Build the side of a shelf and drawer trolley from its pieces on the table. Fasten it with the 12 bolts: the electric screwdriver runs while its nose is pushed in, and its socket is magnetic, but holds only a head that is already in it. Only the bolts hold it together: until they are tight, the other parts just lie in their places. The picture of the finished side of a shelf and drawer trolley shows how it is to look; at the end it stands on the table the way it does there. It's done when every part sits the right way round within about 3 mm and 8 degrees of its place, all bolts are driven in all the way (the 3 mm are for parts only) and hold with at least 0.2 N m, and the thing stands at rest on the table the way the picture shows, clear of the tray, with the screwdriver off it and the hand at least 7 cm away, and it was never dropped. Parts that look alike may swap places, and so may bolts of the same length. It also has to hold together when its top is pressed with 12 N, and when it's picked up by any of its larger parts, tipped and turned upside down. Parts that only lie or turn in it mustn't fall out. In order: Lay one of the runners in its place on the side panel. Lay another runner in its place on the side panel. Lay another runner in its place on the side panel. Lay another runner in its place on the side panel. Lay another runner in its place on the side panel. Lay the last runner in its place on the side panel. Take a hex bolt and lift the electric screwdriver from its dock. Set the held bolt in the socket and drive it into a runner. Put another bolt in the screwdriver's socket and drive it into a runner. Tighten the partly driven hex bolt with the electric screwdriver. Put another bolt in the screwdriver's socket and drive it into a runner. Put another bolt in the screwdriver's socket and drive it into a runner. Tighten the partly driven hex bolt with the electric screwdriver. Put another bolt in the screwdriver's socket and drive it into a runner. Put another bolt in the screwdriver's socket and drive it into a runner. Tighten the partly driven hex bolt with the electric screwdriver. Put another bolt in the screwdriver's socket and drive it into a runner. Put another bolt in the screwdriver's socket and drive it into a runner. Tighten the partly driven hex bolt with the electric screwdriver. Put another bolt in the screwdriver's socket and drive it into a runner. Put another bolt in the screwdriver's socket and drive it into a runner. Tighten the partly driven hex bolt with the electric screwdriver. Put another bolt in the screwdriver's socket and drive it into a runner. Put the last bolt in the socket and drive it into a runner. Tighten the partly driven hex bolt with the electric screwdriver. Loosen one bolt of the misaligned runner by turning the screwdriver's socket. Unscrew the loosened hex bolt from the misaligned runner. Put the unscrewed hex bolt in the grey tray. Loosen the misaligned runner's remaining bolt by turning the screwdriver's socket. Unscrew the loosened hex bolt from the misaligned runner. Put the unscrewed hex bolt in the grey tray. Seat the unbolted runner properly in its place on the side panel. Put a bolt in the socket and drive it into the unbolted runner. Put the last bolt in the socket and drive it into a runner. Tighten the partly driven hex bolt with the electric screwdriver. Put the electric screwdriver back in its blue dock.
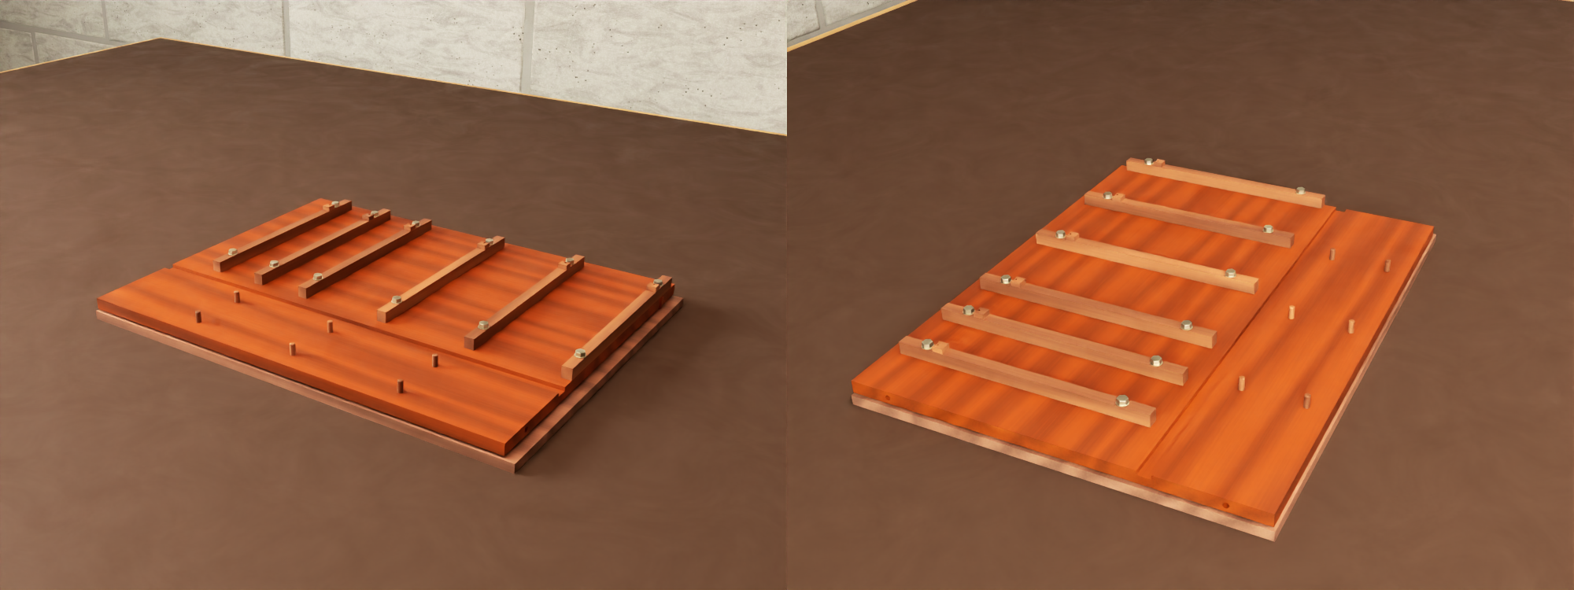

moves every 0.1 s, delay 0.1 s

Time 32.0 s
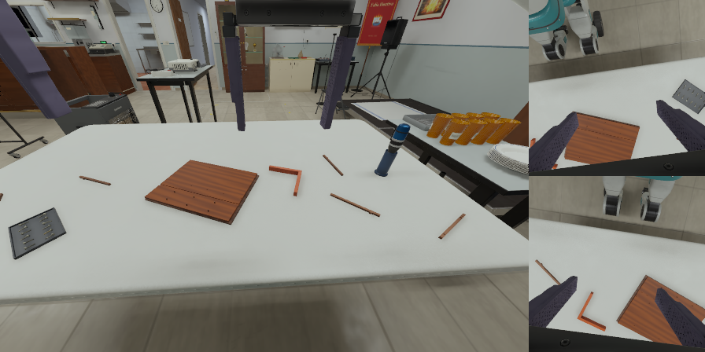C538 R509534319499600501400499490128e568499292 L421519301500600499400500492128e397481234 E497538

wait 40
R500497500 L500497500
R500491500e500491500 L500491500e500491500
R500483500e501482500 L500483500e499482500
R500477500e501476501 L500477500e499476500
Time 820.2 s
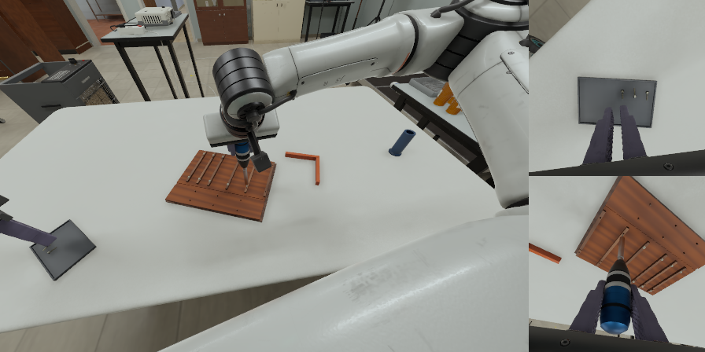C550 R485586339485584552404500471037e565519322 L362614288504600501407503536012e372560212 E480550

L496519499
L499513499
hold
hold
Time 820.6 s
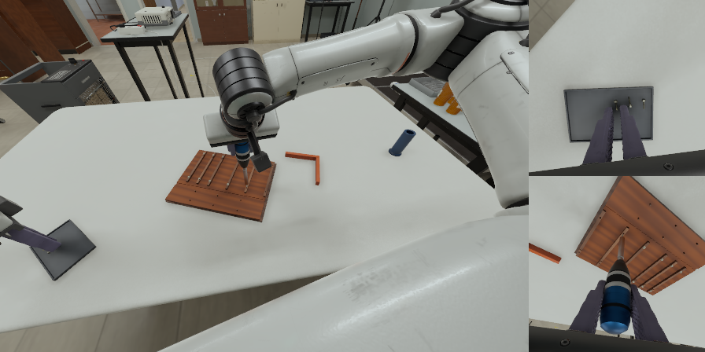C550 R485586339485584552404500471037e565519322 L360621287500600499409501542012e373562212 E480550

L500500500
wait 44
R500500499 L500502500
R499501498 L500505500501501500500
R499502498 L500507500
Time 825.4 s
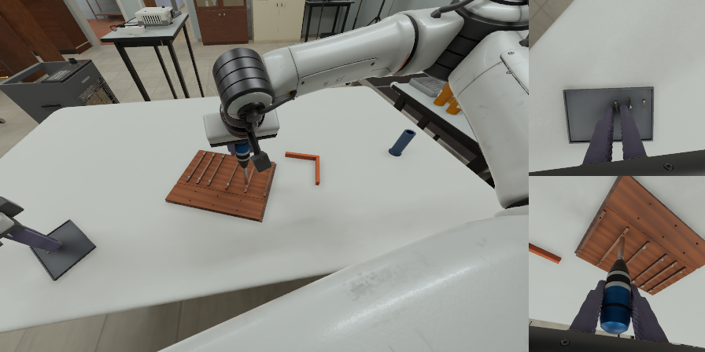C550 R485586339485584552404500471037e565519322 L360622287500600499409501542012e373562212 E480550

R499502498 L500506500500500500488
R499501499
R499500501
R501499501
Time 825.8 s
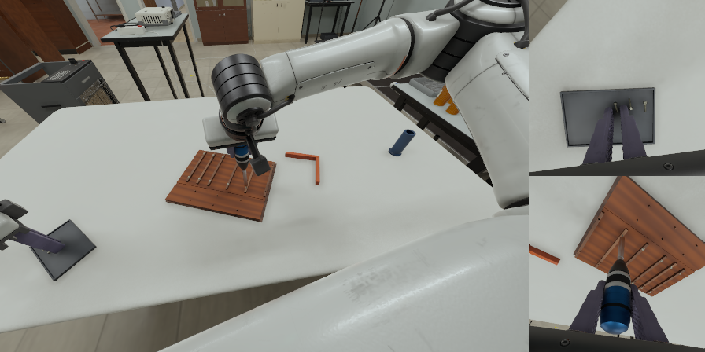C550 R484587338485584552404500471037e565519323 L360624287500600499409500542012e373562212 E480550

R503499500
R502499498
R499499497
R498499498
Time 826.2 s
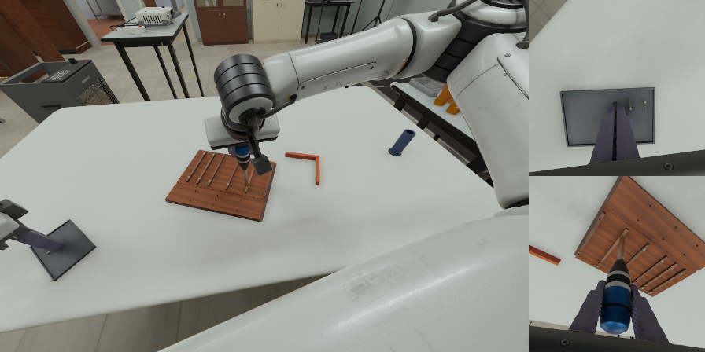C550 R485587338484584552404500471037e565519323 L360624287500600499409500542001e373562212 E480550

R498500501
L500500500
R500500501 L500498500
R500500500 L500495500
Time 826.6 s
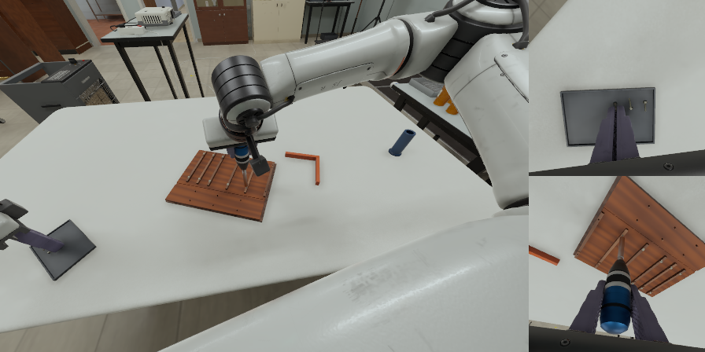C550 R484588338485584552404500471037e565519323 L360624287500600499409500542001e373562212 E480550

L499491500
L499493500
hold
hold
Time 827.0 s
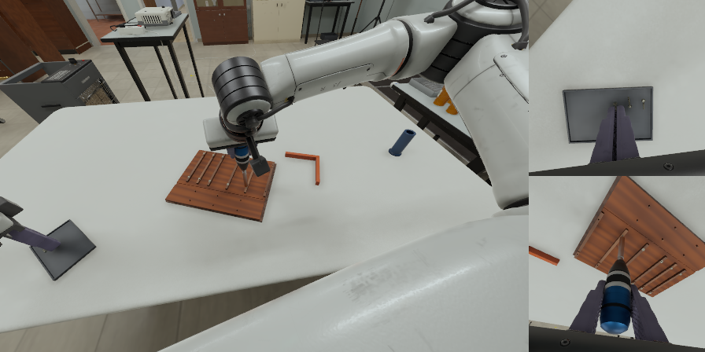C550 R484588338485584552404500471037e565519323 L360621287500600499409500542001e373562212 E480550

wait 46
R501501500
R501502500
R501503499
R501502498
